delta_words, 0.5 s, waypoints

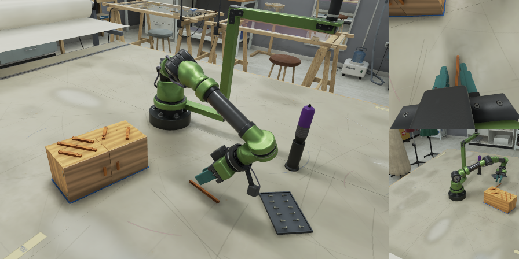R 62 528 645, -54 75 38, 57 0 82, 26. Camera 1348, 3 51 86, 100 -6 0

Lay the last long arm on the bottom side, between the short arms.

R down 24 near 1 tipaway 2 cw 12 tipleft 3 close 2
